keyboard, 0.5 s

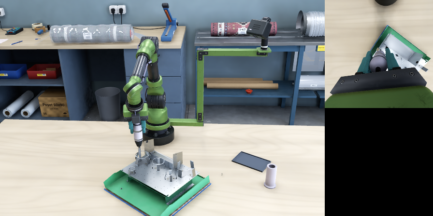R -128 683 1259, 0 95 30, 100 -1 5, 38. Camera 907, -2 42 91, 100 4 0

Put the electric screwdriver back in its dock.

> d3 r45 s2 x10
